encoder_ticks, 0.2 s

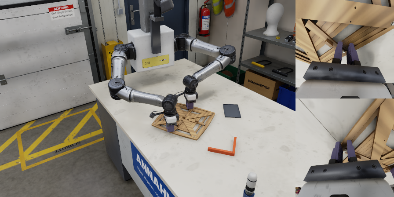R joints 75 24 -84 75 -103 86 -28, 614 -123 27, 0 0 -100, -98 20 0, 16. L joints 89 29 -108 111 82 -73 -19, 449 88 28, 0 0 -100, -98 20 0, 16. Torso joints 219. Base. Camera 1651 -568 896, -82 26 -51, 33 94 -6
2903,2316,1089,2896,873,3029,1732,16,3057,2383,820,3310,2983,1219,1834,16,219,0,0,2048

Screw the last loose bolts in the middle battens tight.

2907,2315,1084,2891,877,3025,1637,16,3051,2379,826,3305,2978,1210,1931,16,219,0,0,2048
